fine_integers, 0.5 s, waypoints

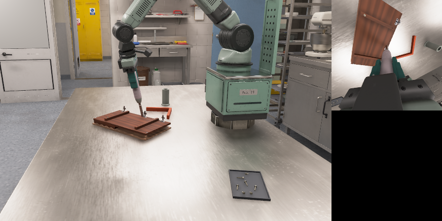R 443 -29 191, -20 -20 -96, -21 -95 24, 32. Camera 513 1210 443, -16 -94 -29, -99 16 0
44298,-2917,19066,28866,-3469,-2532,3159

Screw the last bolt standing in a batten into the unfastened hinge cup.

45979,-1415,18545,27778,-3344,-3641,0
